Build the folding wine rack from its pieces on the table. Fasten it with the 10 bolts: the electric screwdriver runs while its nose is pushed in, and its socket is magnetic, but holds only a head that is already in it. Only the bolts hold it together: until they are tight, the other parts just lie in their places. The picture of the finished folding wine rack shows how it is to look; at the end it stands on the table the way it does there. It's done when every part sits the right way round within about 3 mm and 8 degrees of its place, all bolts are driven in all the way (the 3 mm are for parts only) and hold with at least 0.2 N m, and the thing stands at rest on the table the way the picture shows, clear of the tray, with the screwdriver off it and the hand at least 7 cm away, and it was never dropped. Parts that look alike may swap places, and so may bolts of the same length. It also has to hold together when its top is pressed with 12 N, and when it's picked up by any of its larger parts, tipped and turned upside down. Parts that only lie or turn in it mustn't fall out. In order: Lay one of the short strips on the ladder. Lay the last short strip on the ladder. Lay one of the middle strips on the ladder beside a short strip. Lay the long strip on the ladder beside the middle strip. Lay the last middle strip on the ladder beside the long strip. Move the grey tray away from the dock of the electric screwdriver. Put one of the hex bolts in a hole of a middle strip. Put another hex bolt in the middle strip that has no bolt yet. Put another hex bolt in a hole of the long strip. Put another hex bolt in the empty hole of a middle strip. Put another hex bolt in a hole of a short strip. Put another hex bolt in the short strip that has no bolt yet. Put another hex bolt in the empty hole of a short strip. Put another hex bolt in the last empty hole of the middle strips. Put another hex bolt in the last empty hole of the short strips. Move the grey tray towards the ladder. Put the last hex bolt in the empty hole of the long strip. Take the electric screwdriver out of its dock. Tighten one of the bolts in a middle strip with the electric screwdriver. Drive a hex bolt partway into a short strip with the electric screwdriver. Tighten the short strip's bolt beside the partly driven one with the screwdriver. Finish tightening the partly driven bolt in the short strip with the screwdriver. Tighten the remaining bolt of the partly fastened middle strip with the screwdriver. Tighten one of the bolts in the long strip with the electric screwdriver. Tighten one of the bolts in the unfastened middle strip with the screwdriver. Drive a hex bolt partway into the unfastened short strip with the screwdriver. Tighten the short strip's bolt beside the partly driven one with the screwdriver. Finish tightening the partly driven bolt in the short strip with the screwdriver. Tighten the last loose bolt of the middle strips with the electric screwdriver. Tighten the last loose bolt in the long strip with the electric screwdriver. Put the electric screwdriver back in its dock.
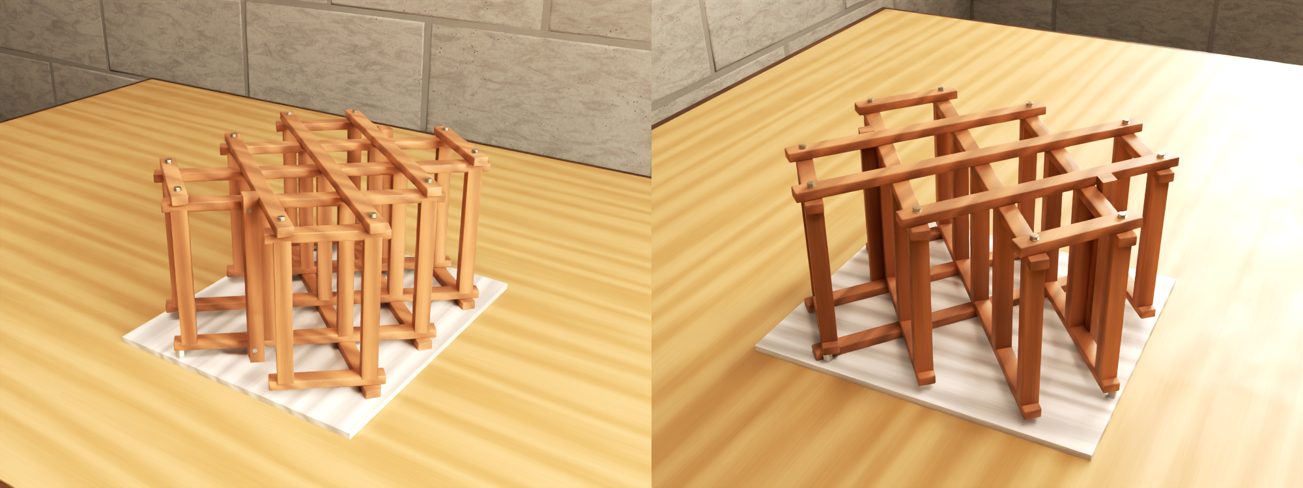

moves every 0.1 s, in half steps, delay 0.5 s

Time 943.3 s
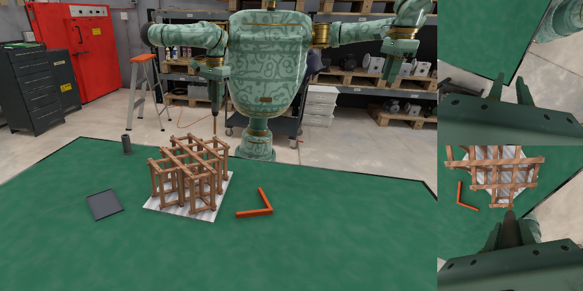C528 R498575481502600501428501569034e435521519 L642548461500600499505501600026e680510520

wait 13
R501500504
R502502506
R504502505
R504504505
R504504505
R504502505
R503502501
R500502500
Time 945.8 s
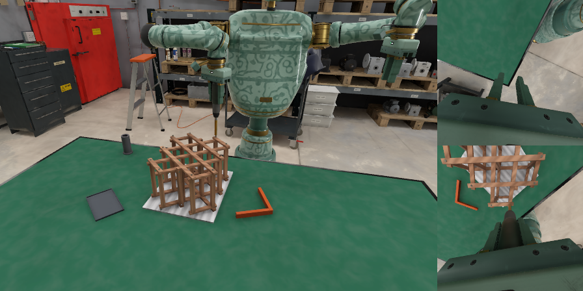C528 R499577482502600501428501569034e435522518 L642548461500600499505501600026e680510520

hold
hold
hold
hold
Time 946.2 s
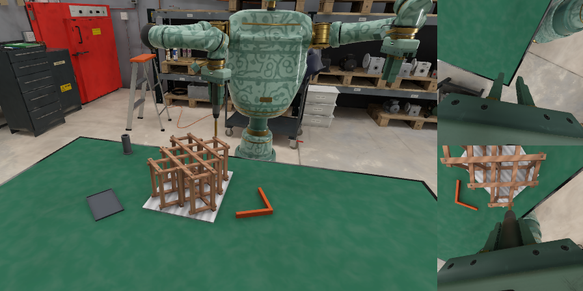C528 R499578482503600501428501569034e435522519 L642548461500600499505501600026e680510520

hold
hold
hold
hold
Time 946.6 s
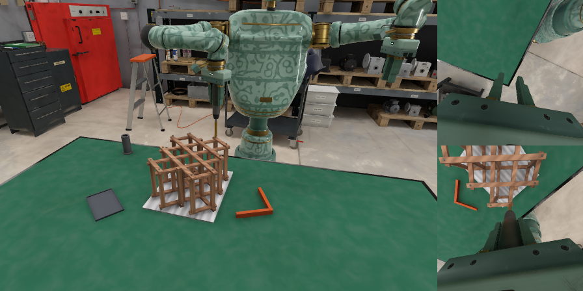C528 R499579482502600501428501569034e435523518 L642548461500600499505501600026e680510520

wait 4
R501498502
R501500504498500501500
R499500504
R496498501
R497498499
R499498498
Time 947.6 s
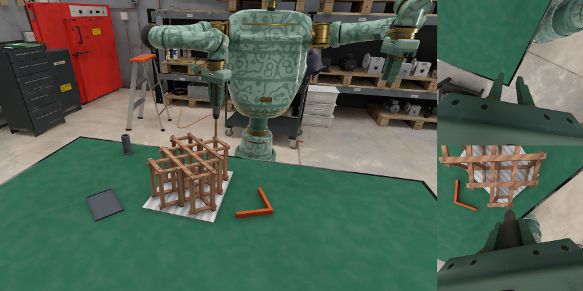C528 R499579482502600501428501569034e435523518 L642548461500600499505501600026e680510520

hold
R500500500
hold
R500504500
